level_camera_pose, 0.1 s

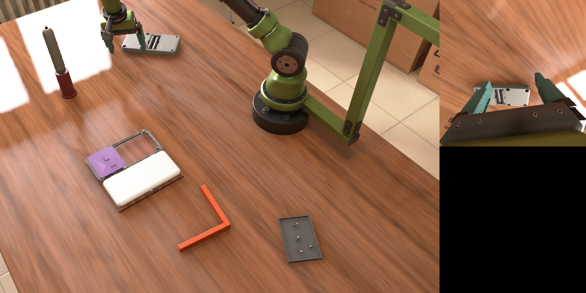R -288 834 1130, 8 98 18, -100 9 -4, 90. Camera 912, 0 76 65, 100 0 0
R428708533508598518400509496090

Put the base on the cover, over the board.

R429708544510598519401509504090
